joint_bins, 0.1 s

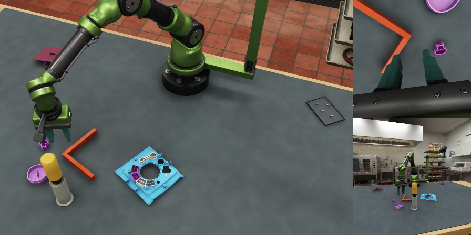R joints 27 41 1 80 -26 73 110, 432 -239 75, -9 -5 -99, 44 -90 1, 39. Camera 990 333 993, -61 -23 -76, -35 94 0

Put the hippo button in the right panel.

132 136 127 115 126 136 116 106
